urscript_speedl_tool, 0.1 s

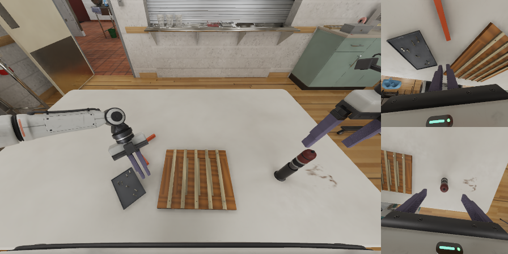R 414 314 221, 0 100 0, 100 0 0, 114. L -189 525 210, 31 84 -44, 83 -1 56, 12. Base. Head 0 48. Camera 588, 0 74 67, 100 0 0

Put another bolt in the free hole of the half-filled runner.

speedl(in_tool([0.000, 0.000, 0.000, 0.00, 0.00, 0.00]), a=5) # right
rq_move(28) # right
speedl(in_tool([0.050, -0.107, -0.008, -0.50, -0.39, -0.68]), a=5) # left
rq_move(231) # left
set_base([0.000, 0.000, 0.00])
set_head([0.00, 0.00])
